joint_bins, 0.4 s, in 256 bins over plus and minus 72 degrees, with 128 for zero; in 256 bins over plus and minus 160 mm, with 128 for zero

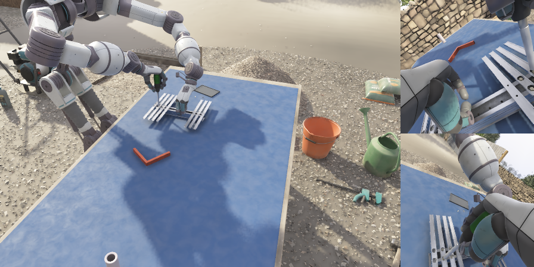R joints 119 52 -126 130 27 -27 60, 546 -46 166, 12 16 -98, 55 81 20, 22, tips 22 36 153, 34 78 155, 8 78 154. L joints 91 29 -97 83 112 -38 -56, 696 -59 30, 0 -13 -99, -1 99 -13, 0, tips 24 -45 133, 27 -72 135, 9 -54 93. Torso joints 490. Base. Camera 1232 -1426 968, -24 77 -59, 95 31 2

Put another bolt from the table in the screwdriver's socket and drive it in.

139 128 125 131 137 127 129 15 128 128 128 128 128 128 128 128 128 131 129 127 130 129 128 130 0 128 128 127 128 128 128 128 128 128 127 128 128 128
